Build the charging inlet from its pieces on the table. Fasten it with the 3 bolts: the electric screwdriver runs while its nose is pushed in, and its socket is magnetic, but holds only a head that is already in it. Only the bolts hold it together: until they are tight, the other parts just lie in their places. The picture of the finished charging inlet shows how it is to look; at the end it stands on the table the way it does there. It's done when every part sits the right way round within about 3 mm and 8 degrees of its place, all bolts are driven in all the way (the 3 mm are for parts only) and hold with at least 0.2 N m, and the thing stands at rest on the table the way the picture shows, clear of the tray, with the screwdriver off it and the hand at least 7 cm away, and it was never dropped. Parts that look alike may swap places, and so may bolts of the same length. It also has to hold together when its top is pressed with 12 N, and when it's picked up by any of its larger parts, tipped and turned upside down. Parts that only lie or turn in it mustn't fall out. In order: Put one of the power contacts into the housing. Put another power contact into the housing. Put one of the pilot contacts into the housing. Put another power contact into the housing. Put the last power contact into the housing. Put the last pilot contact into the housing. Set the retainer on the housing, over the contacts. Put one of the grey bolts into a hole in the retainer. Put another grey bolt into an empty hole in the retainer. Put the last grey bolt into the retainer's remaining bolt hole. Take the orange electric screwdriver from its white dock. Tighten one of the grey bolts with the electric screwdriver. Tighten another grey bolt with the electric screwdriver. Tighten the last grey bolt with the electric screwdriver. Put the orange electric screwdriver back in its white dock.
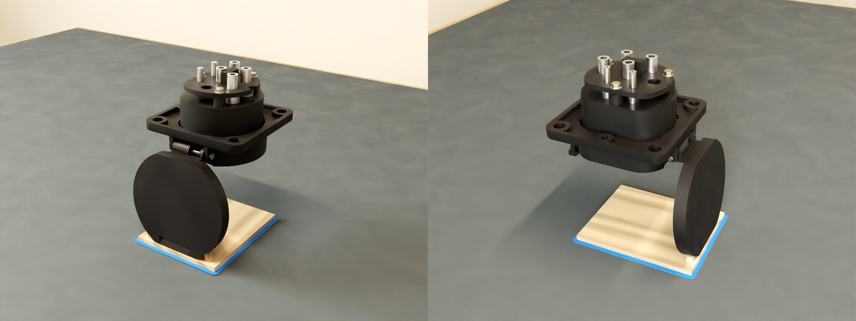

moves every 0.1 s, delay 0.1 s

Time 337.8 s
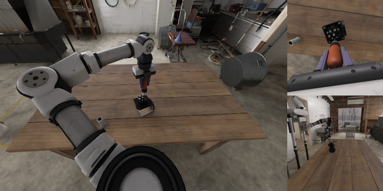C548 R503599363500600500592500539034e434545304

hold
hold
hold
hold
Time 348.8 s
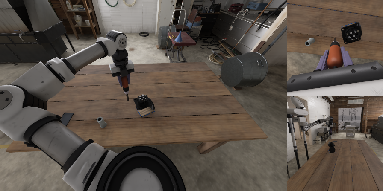C548 R470595358501600500592499539034e421547283

R454506476
R458506478
R464505480
R467504483
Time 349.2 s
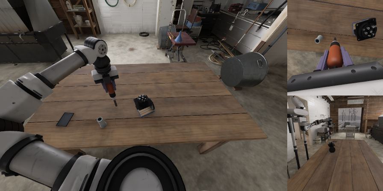C548 R453597349501600500592499539034e415551268

R468504484
R469504485
R470504486
R470504486
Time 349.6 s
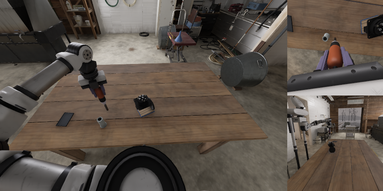C548 R440599343501600500592500539034e413554258

R471504486
R473508486
R478512489
R487515494
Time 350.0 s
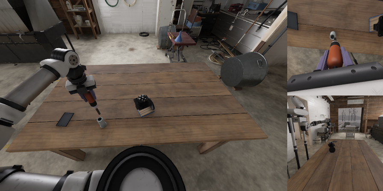C548 R429603338501600500592500539034e412558250

R495514498
R499508500
R500502500
hold
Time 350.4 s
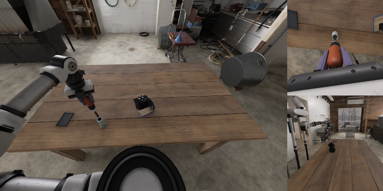C548 R427607337500600500592500539034e412560249

hold
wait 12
R500501500
R501510499
R501521499
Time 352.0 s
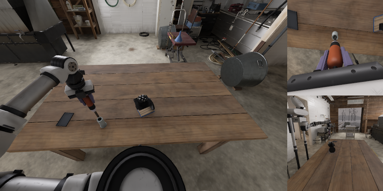C548 R428609337500600500592500539034e411560249

R501530499
R501534498
R501536498
R500533499
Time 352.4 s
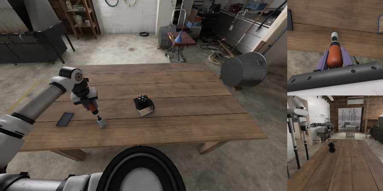C548 R428623336500600500592500539034e411567248

R500527500
R500521499
R500514499
R499509499500500501500
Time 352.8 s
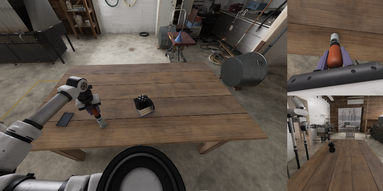C548 R428633336500600500592500539034e411572248

R499507500
R500506500
R500504500
hold
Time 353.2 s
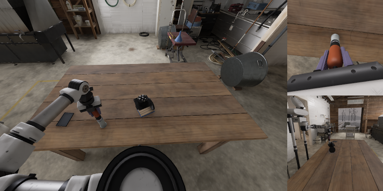C548 R428636336499600500592500539034e411573248

hold
hold
R500501499500500500516
hold
hold
